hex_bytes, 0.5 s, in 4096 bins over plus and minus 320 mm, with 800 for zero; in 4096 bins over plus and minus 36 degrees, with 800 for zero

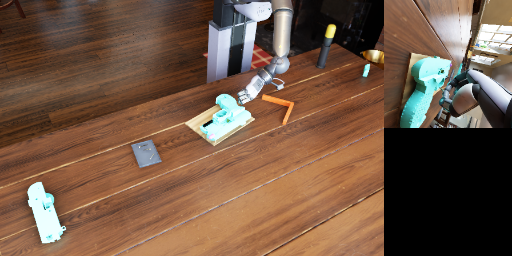R 186 804 1066, -67 68 28, -37 2 -93, 0, tips 15 34 90, 16 44 91, 5 38 53, -8 37 47. Base. Camera 884, 1 67 74, 100 -1 0

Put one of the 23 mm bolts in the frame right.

8507FC8397FB7E9809FFF800800800800800800800800800800800800800800800
